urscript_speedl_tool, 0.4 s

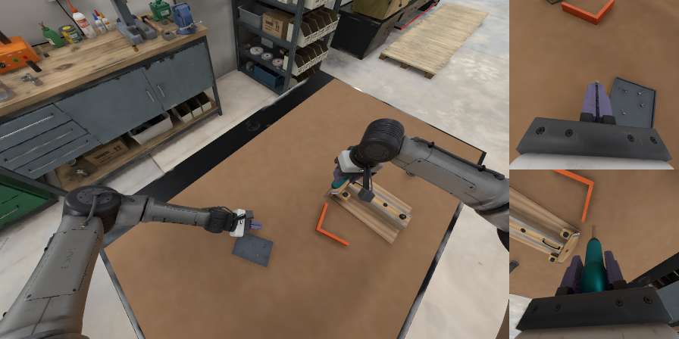R 278 468 247, 0 100 2, -100 0 0, 34. L 10 700 146, 85 53 -1, -8 10 -99, 2. Base. Head 0 60. Camera 761, 0 87 50, 100 0 0

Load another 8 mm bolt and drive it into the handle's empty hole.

speedl(in_tool([0.066, 0.180, -0.019, 0.00, 0.00, 0.00]), a=5) # right
rq_move(255) # right
speedl(in_tool([0.050, -0.045, 0.035, 0.06, 0.59, -0.26]), a=5) # left
rq_move(255) # left
set_base([0.000, 0.000, 0.000])
set_head([0.00, 0.00])
